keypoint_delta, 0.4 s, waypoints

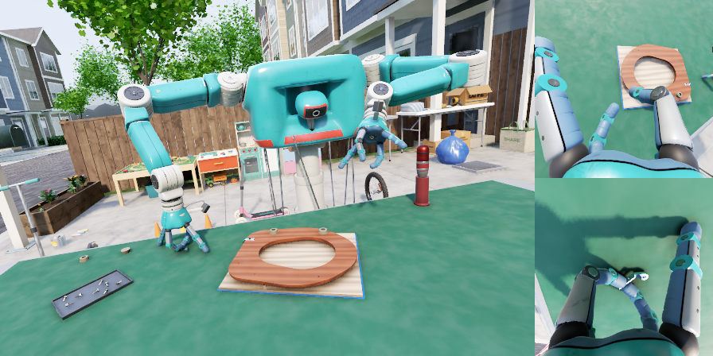R -299 378 750, 0 100 0, -41 0 -91, 0, tips 0 -5 110, 88 0 115, 0 5 110, -87 0 116. L 241 169 709, -36 71 -61, -73 -62 -28, 23, tips 0 18 123, 96 0 108, 0 -18 123, -96 0 109. Base. Camera 382, -3 25 97, 99 12 0

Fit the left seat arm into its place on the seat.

R499473499501499501501499501t500504497i497500503m500493495r506500504 L500500500497497498503502501t500499500i500500500m500500500r500500500
